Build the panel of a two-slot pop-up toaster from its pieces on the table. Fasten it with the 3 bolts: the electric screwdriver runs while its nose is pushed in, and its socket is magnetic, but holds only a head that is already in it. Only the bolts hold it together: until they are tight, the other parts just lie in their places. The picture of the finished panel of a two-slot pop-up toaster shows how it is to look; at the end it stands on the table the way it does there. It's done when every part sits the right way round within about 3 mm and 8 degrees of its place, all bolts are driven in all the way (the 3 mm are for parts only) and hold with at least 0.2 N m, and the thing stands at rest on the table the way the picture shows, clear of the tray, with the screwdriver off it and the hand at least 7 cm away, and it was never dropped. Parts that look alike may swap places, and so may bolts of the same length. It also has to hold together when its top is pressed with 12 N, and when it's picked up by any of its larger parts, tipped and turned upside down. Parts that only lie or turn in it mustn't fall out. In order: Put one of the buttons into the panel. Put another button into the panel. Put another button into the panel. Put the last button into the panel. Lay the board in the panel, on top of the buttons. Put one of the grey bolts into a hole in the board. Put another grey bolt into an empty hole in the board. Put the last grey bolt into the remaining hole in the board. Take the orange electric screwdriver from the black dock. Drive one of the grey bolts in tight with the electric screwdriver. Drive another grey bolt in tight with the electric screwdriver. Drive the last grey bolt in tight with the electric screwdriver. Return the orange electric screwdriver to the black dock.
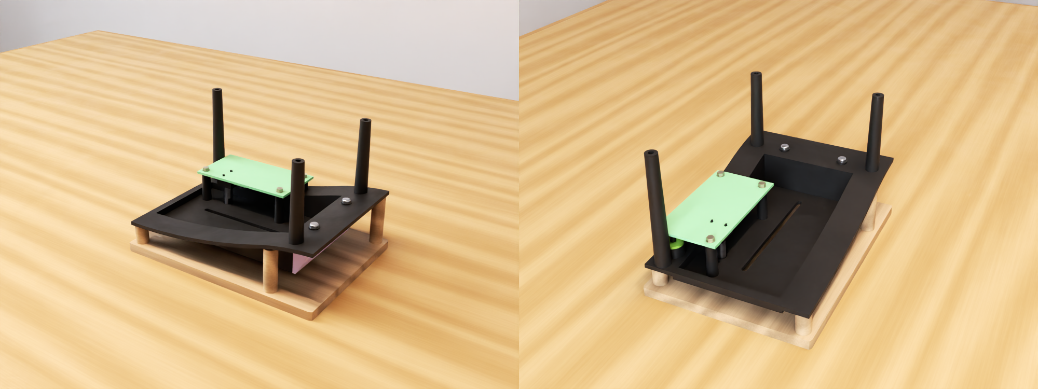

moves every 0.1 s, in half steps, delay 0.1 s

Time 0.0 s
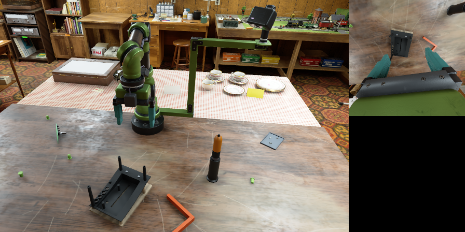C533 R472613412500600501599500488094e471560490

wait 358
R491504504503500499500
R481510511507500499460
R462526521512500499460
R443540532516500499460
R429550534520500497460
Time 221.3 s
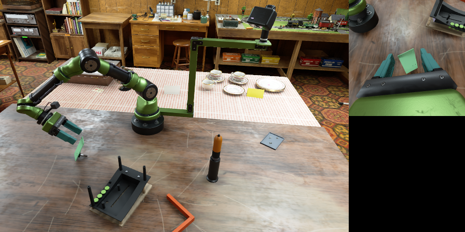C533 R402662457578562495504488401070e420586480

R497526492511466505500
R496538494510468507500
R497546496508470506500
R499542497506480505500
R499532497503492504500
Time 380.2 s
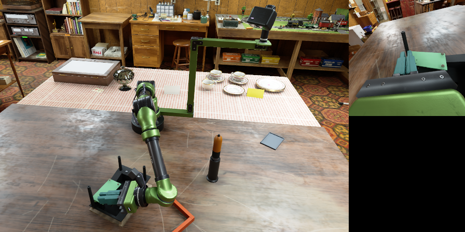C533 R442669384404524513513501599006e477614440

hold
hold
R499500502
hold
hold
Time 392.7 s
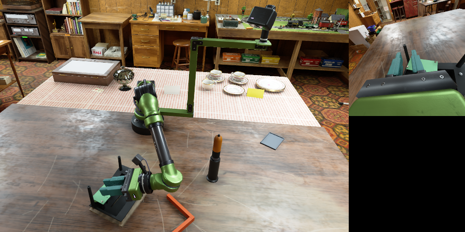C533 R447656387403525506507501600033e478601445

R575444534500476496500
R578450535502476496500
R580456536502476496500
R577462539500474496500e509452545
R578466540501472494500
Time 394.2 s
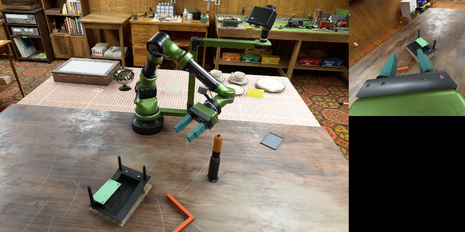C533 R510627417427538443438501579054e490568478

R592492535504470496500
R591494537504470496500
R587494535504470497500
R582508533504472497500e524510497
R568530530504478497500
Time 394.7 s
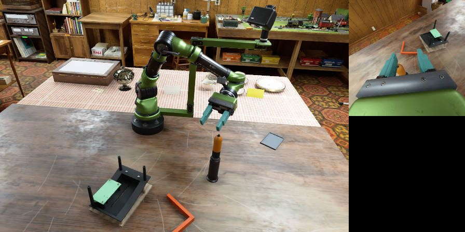C533 R537624428450543425417500556054e496568481

R546552524504486497500
R523570512501492498500
R505576503
R500572500e523534467
R496562494
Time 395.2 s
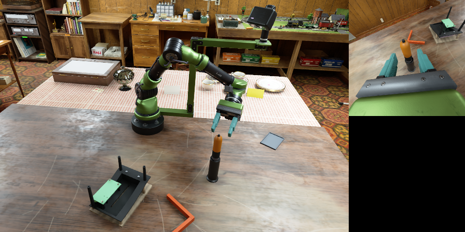C533 R547639433459545421411501546054e503574476

R489548481
R486532475
R489518478
R493508487
hold
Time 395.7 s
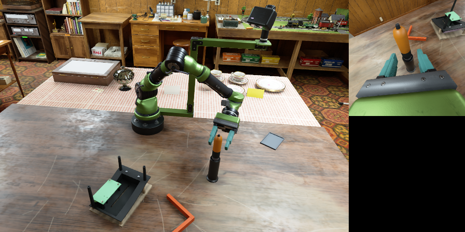C533 R545650429459545420411501546054e505580470

hold
hold
R500500500
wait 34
R499502497
R498504495
R497506487
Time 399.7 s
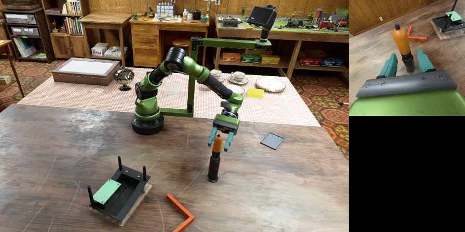C533 R544651428459545421411501546054e504580470

R497506480500498500500
R495508479
R493510483
R494510486
R495506488
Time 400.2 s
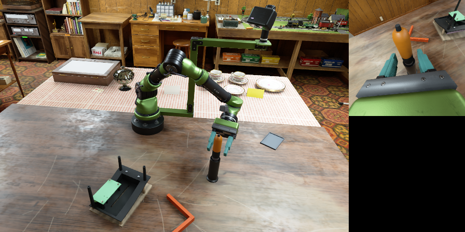C533 R543653423460545420411501545054e503581468

R496502491
hold
hold
R502500501500500500460
R502500501500500500460
R500500500502500501460
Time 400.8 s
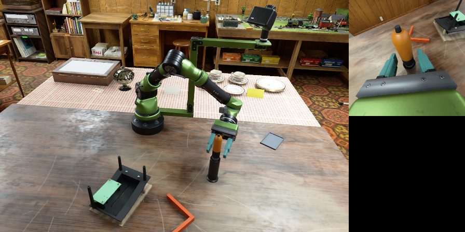C533 R543653422460545420411501545054e503581467

R500500500502500501460
R500500500500500500466
hold
hold
hold
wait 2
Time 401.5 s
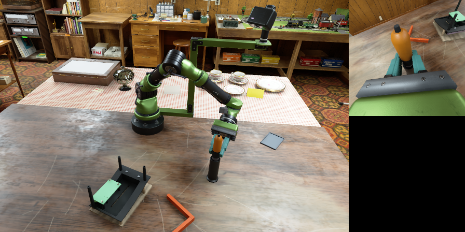C533 R542653422459546421411500545030e503581467

hold
hold
hold
hold
hold
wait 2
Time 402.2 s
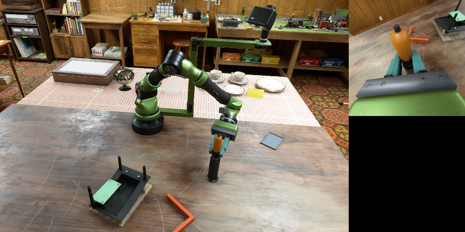C533 R542653422460545421411500545030e503581467

hold
hold
hold
hold
hold
hold
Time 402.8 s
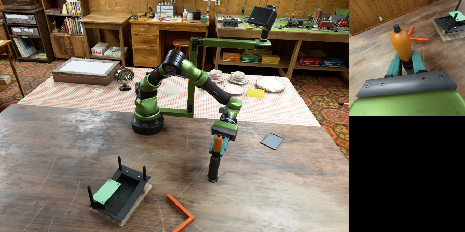C533 R542653422459545420411500546030e503581467

R503500499500498500500
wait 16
R502498501
hold
R502496501e496502496
R503490499
R503478499
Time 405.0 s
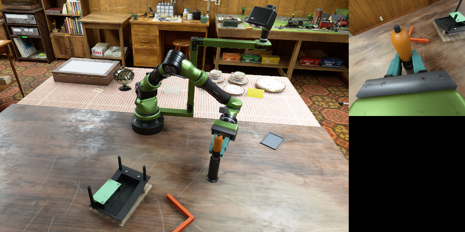C533 R542653422460545420411500545030e503582467

R502462501
R498442499
R498426499
R498414499e473464531
R497408501
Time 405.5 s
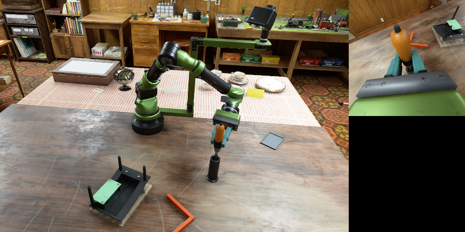C533 R543639422460546420411500545030e499575471

R494408499
R489414495497504501500
R461444476496510500500
R429478459495516502500e466490501
R410496452495520502500
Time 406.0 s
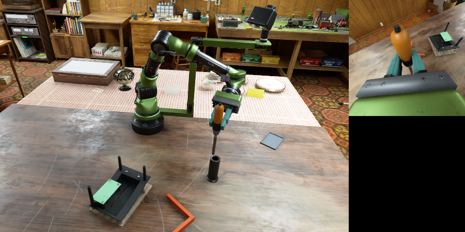C533 R536620418456544422413501549030e492567480

R408502456495522502500
R406506459495522502500
R405508463496520503500
R407506466497520501500
R407504471499520502500e467498494
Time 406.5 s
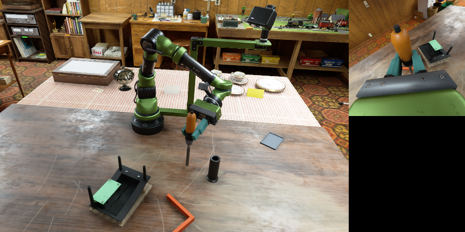C533 R511621406441540430424502565030e483566479

R404506476499520502500
R402510482499520502500
R399510487500520500500
R399510491500518500500
R399510500500518500500
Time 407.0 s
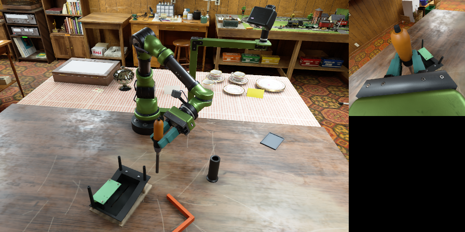C533 R485623401429540442437502578030e475565479

R402510508503518499500e469494513
R402514513504520497500
R401516515504520497500
R401518519502518496500
R404520521503518495500
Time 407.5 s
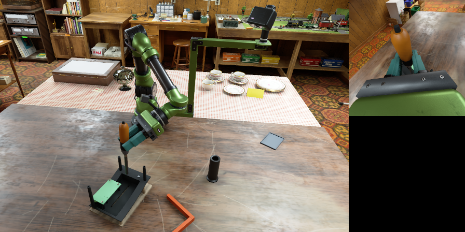C533 R458627403421542456452501587030e467563483

R417522523503516495500
R435526521502512496500
R464524513501508498500
R489518504
hold
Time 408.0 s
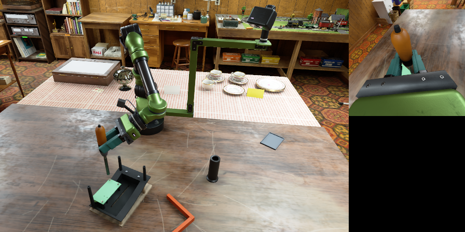C533 R441634407418546466462501592030e463562485

R503502499
hold
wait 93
R500502500
R500508500e490504493
R500514500
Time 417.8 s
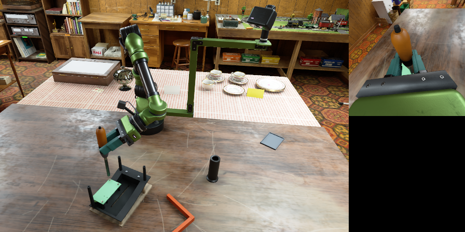C533 R442635407418546466462501592030e462563484

R501516498
R501516498
R500514500
R500510500
R502506501
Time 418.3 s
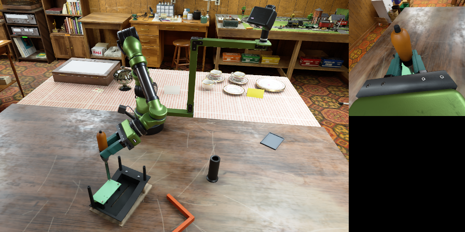C533 R442639407418546466462501592030e461564481

R502504501
hold
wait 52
R500500500
R500504500
R500508500
